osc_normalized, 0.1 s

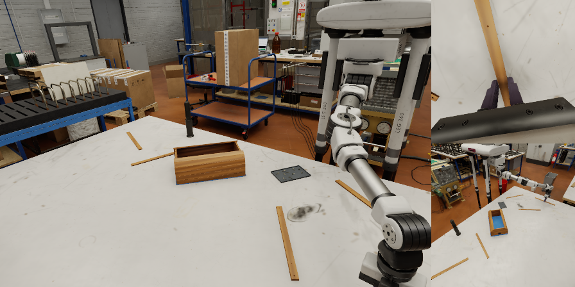R 881 260 42, 0 -1 -100, 1 100 -1, 21. Base. Camera 1409 247 661, -69 -59 -42, -63 77 -5

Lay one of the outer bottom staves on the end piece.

[0.000, 0.002, 0.014, 0.000, 0.000, 0.000, 0.68, 0.000, 0.000, 0.000]
